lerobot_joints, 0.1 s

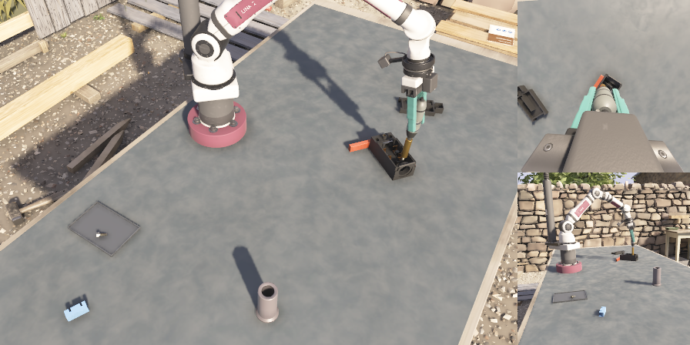R joints 25 41 77 -24 58 18, 471 -249 157, 15 -19 -97, -81 -59 -1, 30. Camera -66 -1007 880, 13 67 -73, 98 -18 0
{"j1.pos": 25.1, "j2.pos": 40.7, "j3.pos": 77.3, "j4.pos": -23.7, "j5.pos": 58.4, "j6.pos": 18.1, "grip.pos": 38}

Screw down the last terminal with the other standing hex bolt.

{"j1.pos": 25.1, "j2.pos": 41.0, "j3.pos": 77.6, "j4.pos": -23.4, "j5.pos": 57.6, "j6.pos": 18.3, "grip.pos": 1}
